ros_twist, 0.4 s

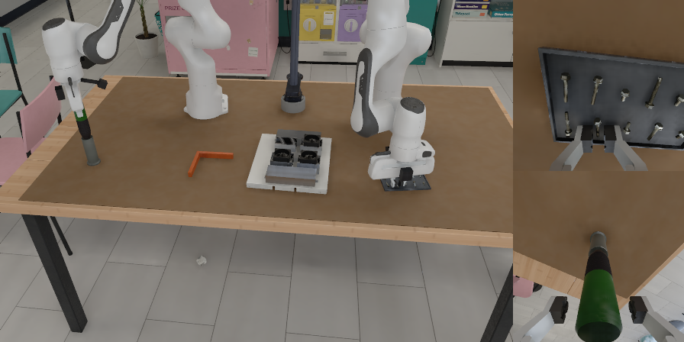R 462 -679 219, 0 1 -100, 87 50 1, 62. L 506 371 16, 0 0 -100, -26 97 0, 11. Camera 1746 107 939, -80 -12 -59, -13 99 -3

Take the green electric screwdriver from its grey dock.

right_twist: {linear: {x: 0.000, y: 0.000, z: -0.001}, angular: {x: 0.00, y: 0.00, z: 0.00}}
right_gripper: {position: 0.027}
left_twist: {linear: {x: 0.000, y: 0.000, z: 0.000}, angular: {x: 0.00, y: 0.00, z: 0.00}}
left_gripper: {position: 0.011}
